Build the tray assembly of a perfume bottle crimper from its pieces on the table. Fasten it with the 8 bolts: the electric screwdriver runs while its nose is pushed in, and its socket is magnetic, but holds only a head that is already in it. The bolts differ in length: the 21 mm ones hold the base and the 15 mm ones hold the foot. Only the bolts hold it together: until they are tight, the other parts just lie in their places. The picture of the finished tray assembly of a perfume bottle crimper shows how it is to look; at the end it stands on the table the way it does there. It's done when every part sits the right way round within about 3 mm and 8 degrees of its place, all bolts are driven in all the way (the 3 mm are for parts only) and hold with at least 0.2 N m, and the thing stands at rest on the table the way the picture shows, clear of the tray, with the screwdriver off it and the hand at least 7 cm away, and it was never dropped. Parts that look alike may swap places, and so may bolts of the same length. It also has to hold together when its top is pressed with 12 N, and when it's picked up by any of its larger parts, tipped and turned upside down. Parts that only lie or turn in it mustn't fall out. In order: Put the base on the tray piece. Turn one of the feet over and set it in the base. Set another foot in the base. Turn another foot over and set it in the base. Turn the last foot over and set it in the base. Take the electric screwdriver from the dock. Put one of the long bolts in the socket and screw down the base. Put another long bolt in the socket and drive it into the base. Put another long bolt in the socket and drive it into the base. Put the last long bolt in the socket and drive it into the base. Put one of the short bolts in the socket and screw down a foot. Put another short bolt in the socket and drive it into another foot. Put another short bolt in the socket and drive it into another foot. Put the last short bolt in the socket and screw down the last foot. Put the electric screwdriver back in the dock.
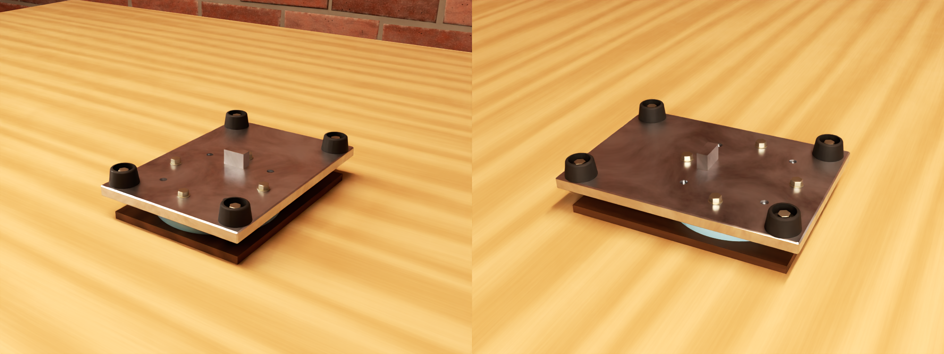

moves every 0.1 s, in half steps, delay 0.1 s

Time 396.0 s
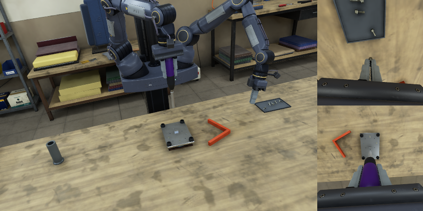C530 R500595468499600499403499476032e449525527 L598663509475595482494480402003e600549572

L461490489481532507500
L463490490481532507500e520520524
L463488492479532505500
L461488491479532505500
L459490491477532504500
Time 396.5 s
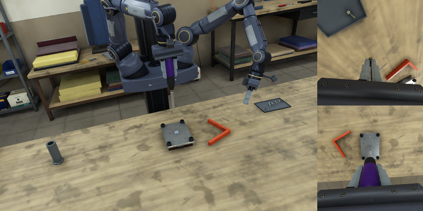C530 R500595468499600499403499476032e449525527 L590660507465590475470464412003e604552577

L463492492477530504500
L463490492475530504500
L463488492475528504500
L461488491475528504500
L463490492473528502500
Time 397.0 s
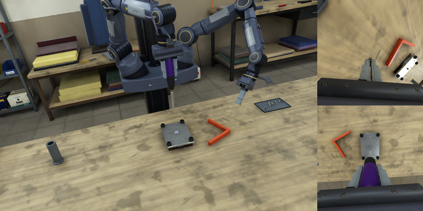C530 R500595468499600499403499476032e449525527 L580658504454582468449445433003e608558582

L463492490473528502500
L464490488471528501500
L463490490471526501500
L465490492471524501500
L463490494471524501500e515548519
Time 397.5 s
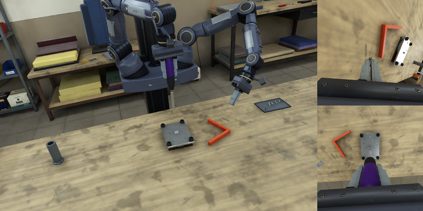C530 R500595468499600499403499476032e449525527 L569656501442572461436431467003e613569587

L463490494470524499500
L463488492468524499500
L465486490468522499500
L465488492470520499500
L463490492468522499500
